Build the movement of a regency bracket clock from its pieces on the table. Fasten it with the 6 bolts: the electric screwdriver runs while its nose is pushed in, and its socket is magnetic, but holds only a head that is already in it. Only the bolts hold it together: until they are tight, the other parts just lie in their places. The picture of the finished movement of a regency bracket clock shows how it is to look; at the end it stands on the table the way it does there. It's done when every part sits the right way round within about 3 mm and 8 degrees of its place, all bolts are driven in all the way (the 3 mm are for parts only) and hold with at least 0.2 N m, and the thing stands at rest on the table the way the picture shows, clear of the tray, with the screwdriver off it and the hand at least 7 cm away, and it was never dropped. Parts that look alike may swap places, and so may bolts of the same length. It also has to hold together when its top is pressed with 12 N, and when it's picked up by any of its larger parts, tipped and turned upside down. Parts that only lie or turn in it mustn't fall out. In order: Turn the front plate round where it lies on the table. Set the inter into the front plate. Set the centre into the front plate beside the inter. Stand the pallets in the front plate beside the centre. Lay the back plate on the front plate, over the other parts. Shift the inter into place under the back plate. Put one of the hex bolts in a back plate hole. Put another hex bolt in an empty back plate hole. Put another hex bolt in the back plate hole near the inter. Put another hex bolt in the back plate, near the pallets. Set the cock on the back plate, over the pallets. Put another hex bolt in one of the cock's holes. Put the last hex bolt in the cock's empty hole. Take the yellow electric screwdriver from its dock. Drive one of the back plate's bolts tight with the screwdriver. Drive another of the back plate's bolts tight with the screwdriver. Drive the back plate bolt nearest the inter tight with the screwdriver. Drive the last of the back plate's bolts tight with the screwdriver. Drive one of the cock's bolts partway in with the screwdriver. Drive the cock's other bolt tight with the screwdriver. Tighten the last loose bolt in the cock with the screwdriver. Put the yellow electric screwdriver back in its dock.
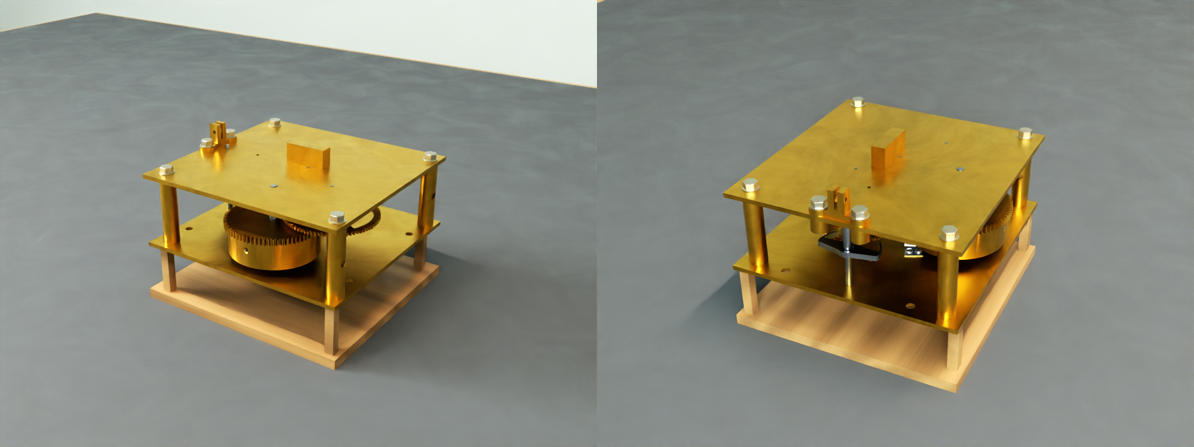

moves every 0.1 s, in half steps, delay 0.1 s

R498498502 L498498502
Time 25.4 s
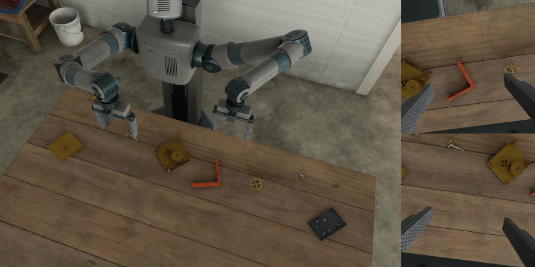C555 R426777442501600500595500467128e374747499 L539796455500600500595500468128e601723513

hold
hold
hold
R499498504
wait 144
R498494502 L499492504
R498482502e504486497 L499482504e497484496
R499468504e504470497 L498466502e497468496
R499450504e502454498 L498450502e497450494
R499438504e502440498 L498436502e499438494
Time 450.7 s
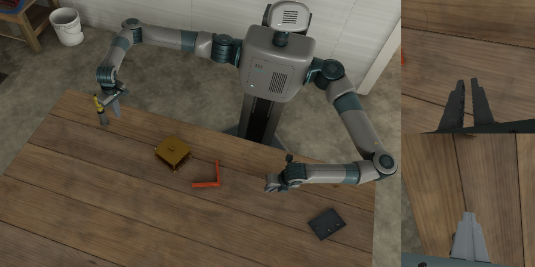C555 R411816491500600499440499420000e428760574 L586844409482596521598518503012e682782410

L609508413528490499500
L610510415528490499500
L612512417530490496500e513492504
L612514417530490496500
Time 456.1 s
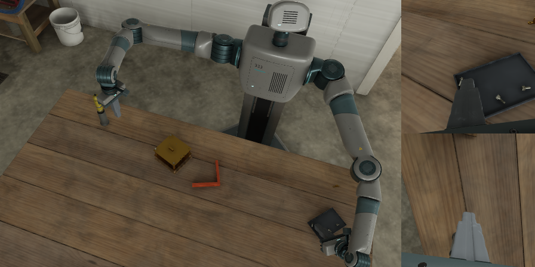C555 R411816491500600499440500420000e428760574 L638864377480568571596500528000e668787407

hold
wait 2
L498490502
L498476502
L498464502
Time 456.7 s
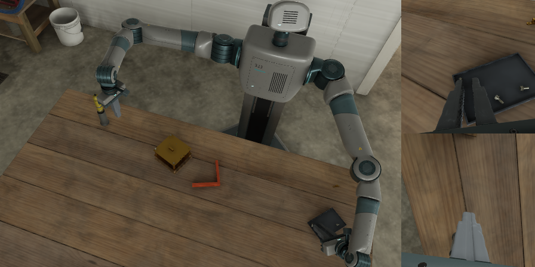C555 R411816491500600499440499420000e428760574 L638864377480568571596500527015e668787407

L498458502
L503468504
hold
hold
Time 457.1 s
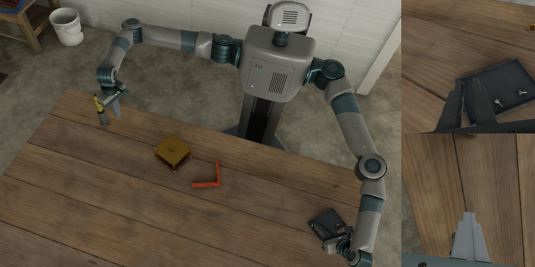C555 R411816492500600499440500420000e428760575 L638859377480568571596500527016e672783407

L502496502500500500500
hold
hold
hold
hold
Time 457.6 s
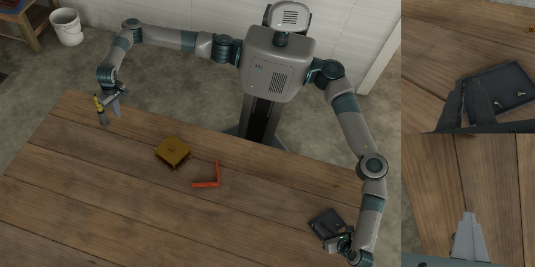C555 R411816491500600499440500420000e428760574 L638858377480568571596500527016e672783407

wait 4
L504496501496502501540
L511486502484504501540
L519474504469510500540
L526460509457514498540
L531452514449516498540e629416542
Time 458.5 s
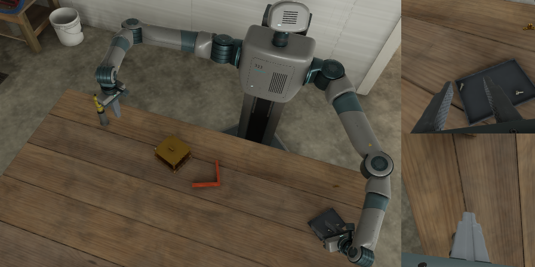C555 R411816491500600499440500420000e428760574 L639856377482572567597501525058e679779408

L534444516445518499539
L538436515438522498500
L542430514434526495500
L539436513433528493500
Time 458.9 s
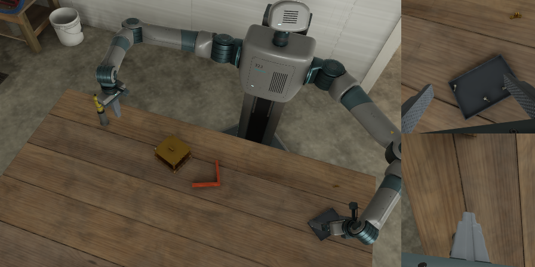C555 R411815492500600499440500420000e428759575 L644848378489589544599505514128e700766416

L535448511439526492500
L524466508449522492500
L516482501462516491500
L510500500475510495500
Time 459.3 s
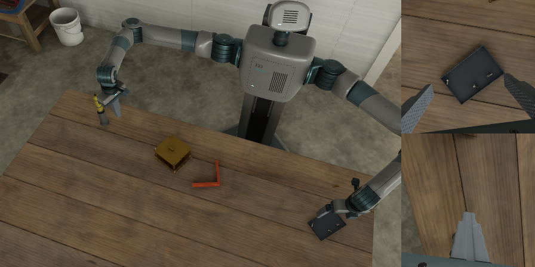C555 R411815492500600499440499420000e428759574 L650840380498599511600502498128e716758427

L508516500
L504518501
hold
hold
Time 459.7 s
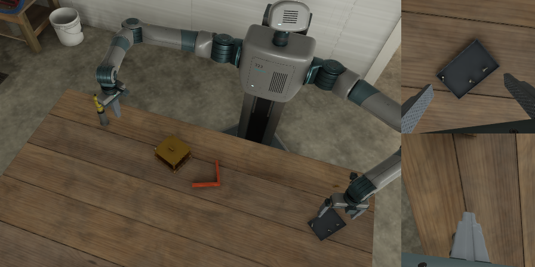C555 R411816491500600499440500420000e428759574 L651841380500600500600500494128e719759430

hold
hold
hold
L502498502
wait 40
L500498502500506498460
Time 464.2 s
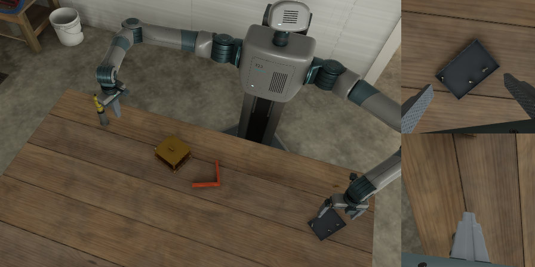C555 R411815491500600499440499420000e428759574 L651841380500600500600500494128e719759430

L500496500497518494460
L498494498494536489460e483488485
Re499502496 L495492497490556482460
L493492495489570474460
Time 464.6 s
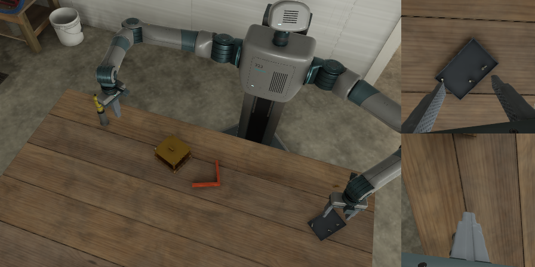C555 R411815491500600499440499420000e428759574 L651841379504600498598496483069e718759429

L493494495490580467462e463486469
Re499502496 L493496495491584465500
L493500497495586462500e455484466
L494506499498584460500
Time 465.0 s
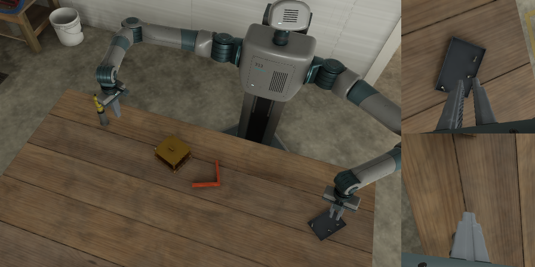C555 R411815491500600499440499420000e428758574 L650840378518598488580479444015e713756425

L491504498502582457500
L491508496506582456500
L493514497509580453500
L493518497511578451500e433494460
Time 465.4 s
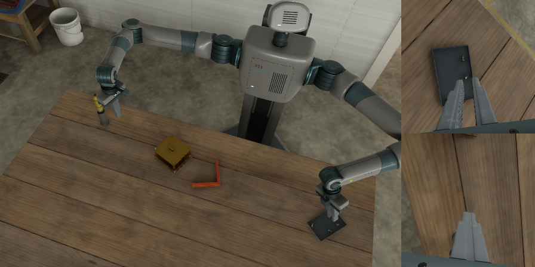C555 R411816491500600499440499420000e428760574 L648841378532592477540465415015e705755420

Re499496496 L493524497513576451500
L495526495516574448500
L495530495520572445500
L497532496522568445500
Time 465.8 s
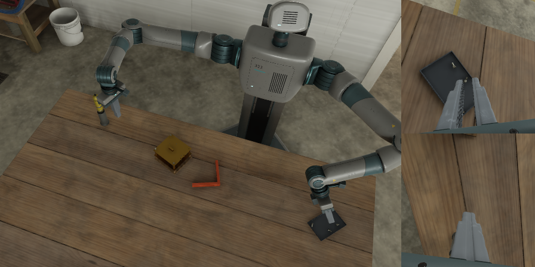C555 R411815491500600499440499420000e428760574 L646845377545583468491468406015e695754414

L499530496520562447500
L499528496521554453500
L502526498519544460500
L504526497516534466500
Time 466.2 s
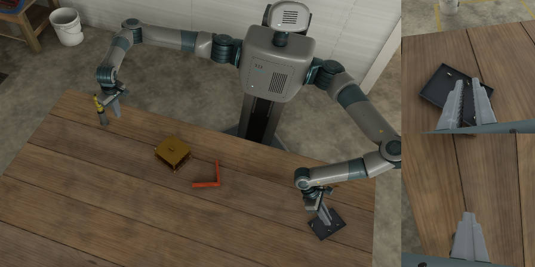C555 R411816491500600499440500420000e428760574 L646851376555573460453487413015e682755408

L511534494510524478500
L517542493506514487500
L520544490
L518538490502502498500e502532502
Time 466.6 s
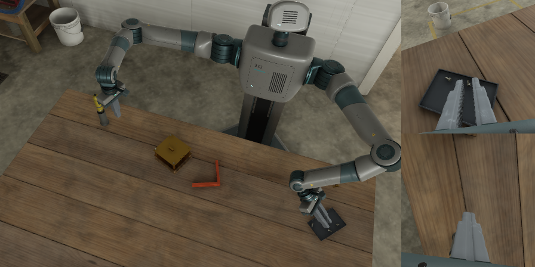C555 R411816491500600499440500420000e428760574 L647856375559568456441499419015e676758406

Re499500496
Le504518501
Re499488496 L502500500
hold
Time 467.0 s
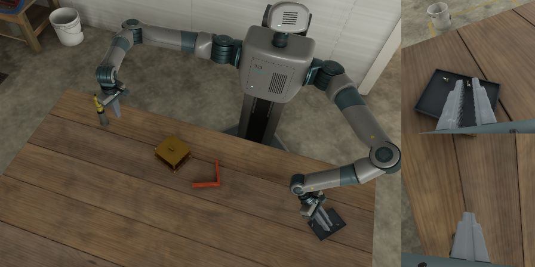C555 R411815491500600499440499420000e428760574 L649860374559568456441500419015e676761406

hold
hold
hold
hold
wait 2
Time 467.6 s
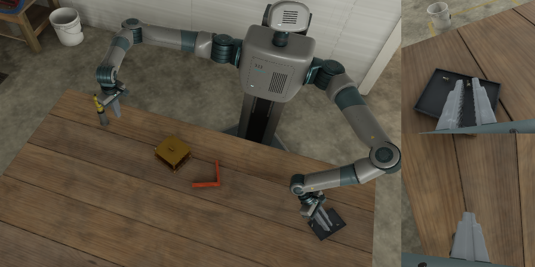C555 R411816491500600499440500420000e428760574 L649860374559568457441500419015e677762406

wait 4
L504502499
L508506498
L513510495
L517514493500498500500
L518514490
L517514491e511520504
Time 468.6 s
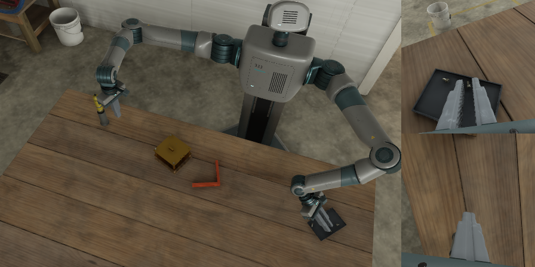C555 R411816491500600499440500420000e428760574 L650862373559568457441500419015e677763406

L513512493
L509508496
hold
hold
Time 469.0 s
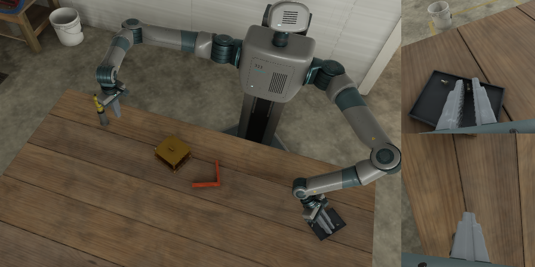C555 R411816491500600499440500420000e428760574 L652864372560568457442500419015e679765407

hold
L502500502498498500484
hold
hold
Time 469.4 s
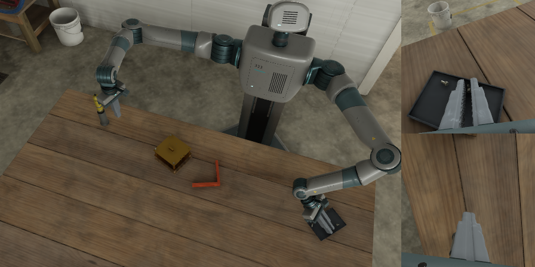C555 R411816491500600499440500420000e428760574 L652864372560568457442500419008e679765407

hold
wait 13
L497486505505502505500
L487466509511502512500
L464444523516502519500
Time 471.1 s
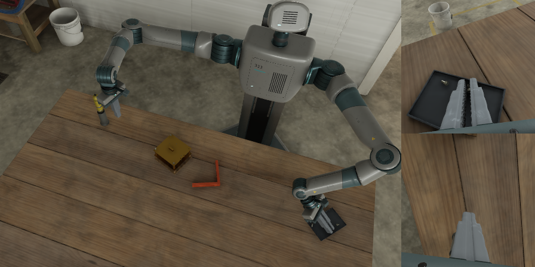C555 R411816491500600499440500420000e428760574 L652864372560568457442500419008e679765407

L439432541520500527500
L413432556521502526500
L399438565521502526500
L391444566519502523500
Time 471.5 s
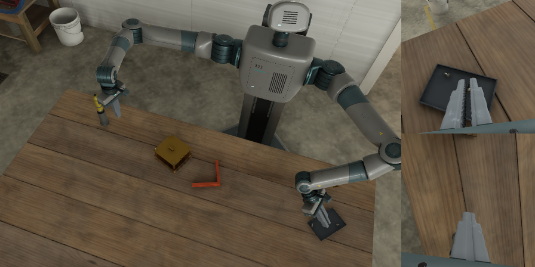C555 R411815492500600499440499420000e428760574 L644855377550578464441500419008e684758409

L389450567518500521500
L389456569516500519500e444476485
L388460573516500517500
L386466575514502518500
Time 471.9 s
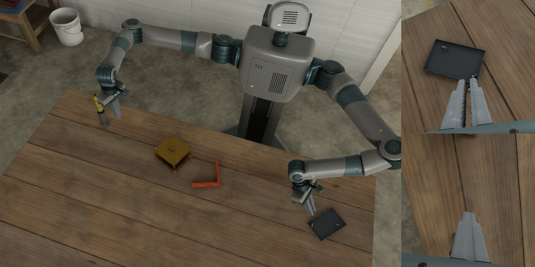C555 R411816491500600499440500420000e428760574 L626846387540587471441501420008e678754407

L384470574514502518500
L382472572514502518500
L381474570513502516500
L381474568513500516500e412492487
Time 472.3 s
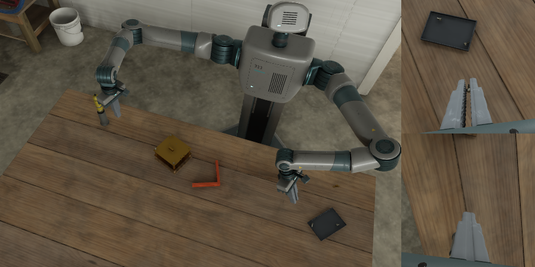C555 R411816491500600499440499420000e428761574 L608841399532592477440501420008e667752404

L381476568513500516500
L381478570511500516500
L380482575511502516500
L380482575511502516500
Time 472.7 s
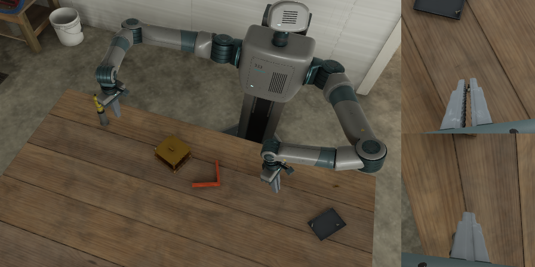C555 R411816491500600499440500420000e428760574 L588837409524596484439502421008e653751402

L378480575511502516500e403502503
L378480575511502516500
L378482575511502516500
L380484575511502516500
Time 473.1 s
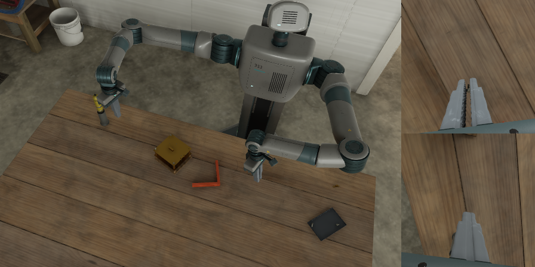C555 R411816491500600499440500420000e428760574 L569835421516598490438502421008e638751402

L380488573511500516500
L378490573511500516500
L378490575511502516500e407516522
Re499496496 L376490575512502518500
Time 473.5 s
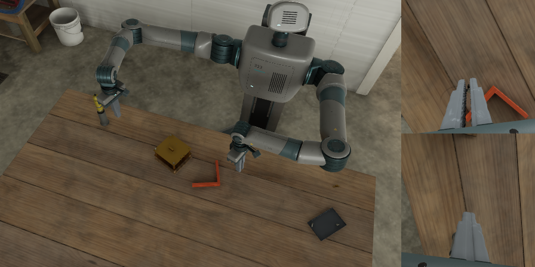C555 R411816491500600499440499420000e428760574 L549832433508600496438502422008e622753404

L374492576512502518500
L376492573514502520500
L380498573514502520500
L380502573514502522500
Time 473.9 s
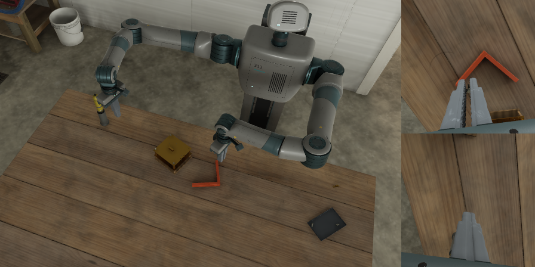C555 R411815491500600499440500420000e428760574 L529831444499600502437501422008e607755409

L378504573515502524500
L380510573515502526500
L387514567517500525500
L407524555514500522500e453548530
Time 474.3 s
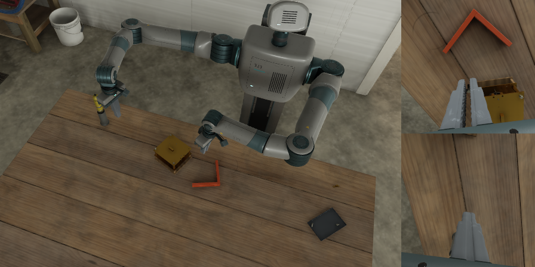C555 R411816491500600499440500420000e428760574 L509832456488599511436501423008e595761414

Re499500496 L431536542
L458544527
L483548516501500504500
L495536505
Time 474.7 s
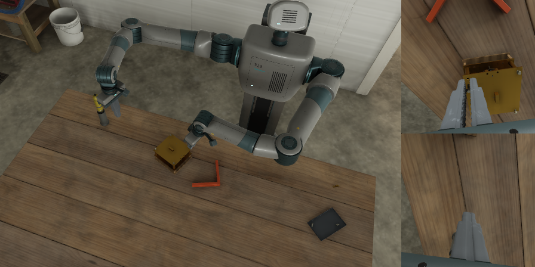C555 R411816492500600499440500420000e428759574 L496837464480596517436500423008e588769419

hold
hold
hold
hold
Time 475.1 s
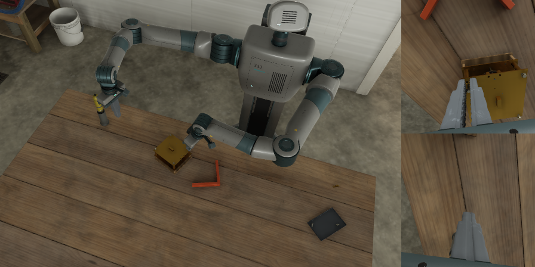C555 R411816491500600499440500420000e428760574 L495842464479596517436500423008e588772419

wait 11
L504502501
L505510503
L507514503502500502500
L504514501
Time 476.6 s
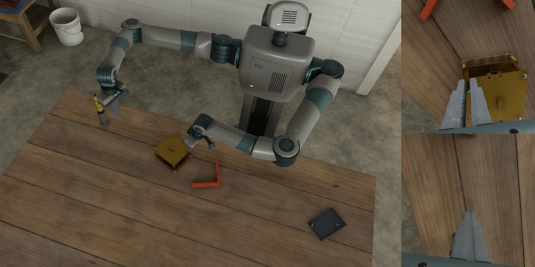C555 R411816491500600499440500420000e428760574 L495843464479596517436499423008e588773419

hold
L502504502
hold
L501502504
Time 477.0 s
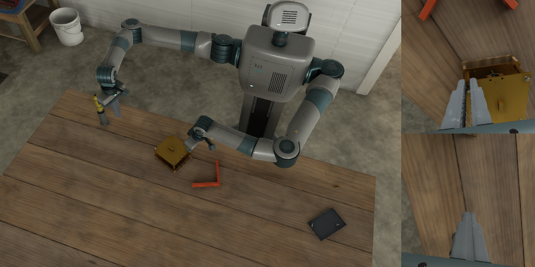C555 R411816491500600499440499420000e428760574 L495844464478596518436500423008e589774419

hold
L499502504
L499502504503500504500
L501502504508500509500
L502504502511500514500
L504504501514500518500e543532481
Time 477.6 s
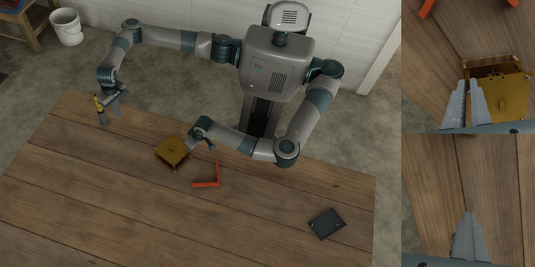C555 R411816492500600499440499420000e428760574 L495845465477595519436500423008e589775419

L504504499516500519500
L504502499516500517500
L504500499511500514500
hold
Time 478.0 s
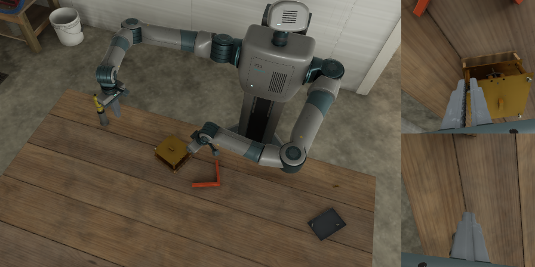C555 R411816491500600499440500420000e428759574 L495845464468591527436500423008e597781416

hold
hold
hold
hold
hold
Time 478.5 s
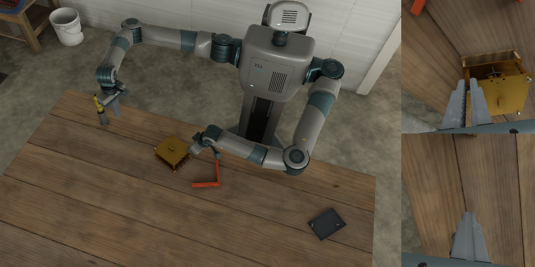C555 R411816492500600499440500420000e428759574 L495845464465589529436500423008e599783415

hold
hold
L502500500500500500514
L502500500500500500506
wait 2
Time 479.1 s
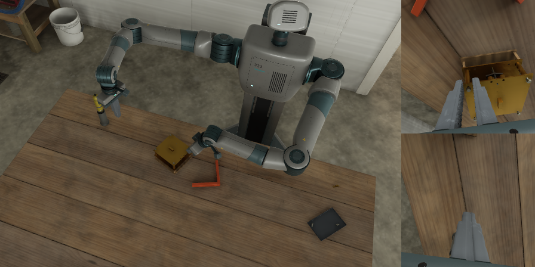C555 R411816491500600499440500420000e428759574 L495846464465589529436500423014e600783415

L503496504
L503484504
L500468502500500500500
L500458500
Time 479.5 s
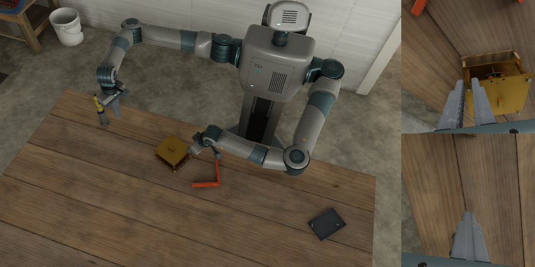C555 R411816491500600499440500420000e428759574 L495845464465589529436500423014e599783415

L500458500
L502470502
hold
hold
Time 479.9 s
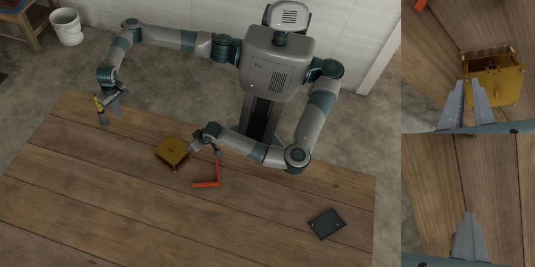C555 R411816492500600499440500420000e428759574 L495839464465589529436500423014e599779414

hold
hold
hold
hold
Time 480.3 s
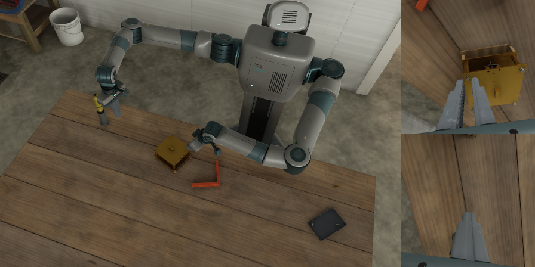C555 R411816491500600499440500420000e428759574 L495839464465589529436500423014e599779414

hold
hold
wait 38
B493495500
B481487501
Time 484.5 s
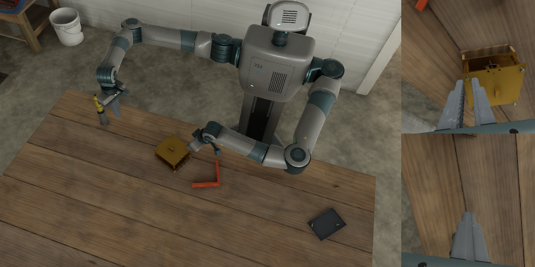C555 R411816492500600499440500420000e428759574 L495839464465589529436500423014e599779414

B469478502
B463474502
B464475502
B474482502
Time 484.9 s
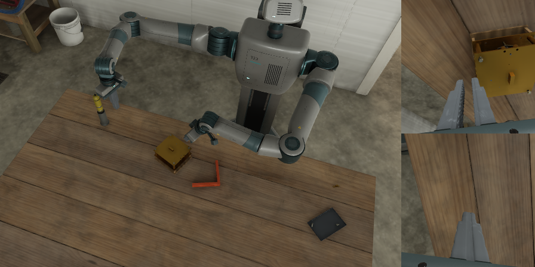C555 R407816506500600499441499420000e425759587 L491839479465589529436500423014e595779427

L506500489
hold
hold
hold
